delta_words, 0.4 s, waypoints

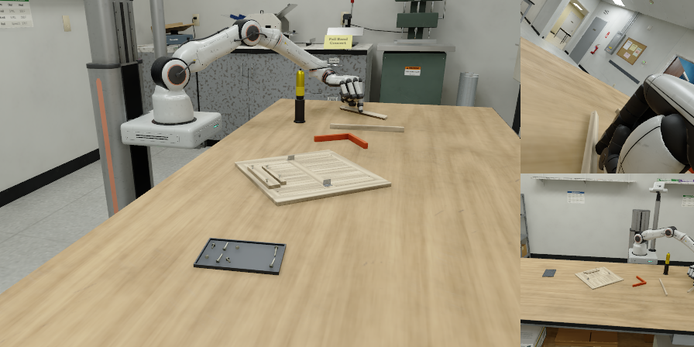R 413 382 1831, 29 84 -45, 46 -54 -71, 0, tips 30 62 114, 24 69 177, 9 61 105, -14 57 94, -31 55 84. Base. Camera 1167, 0 34 94, 100 1 0

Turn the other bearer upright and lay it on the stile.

R left 7 down 8 near 5 tipaway 0 open 1t500501500i500499500m500500500r500500500 B500500500
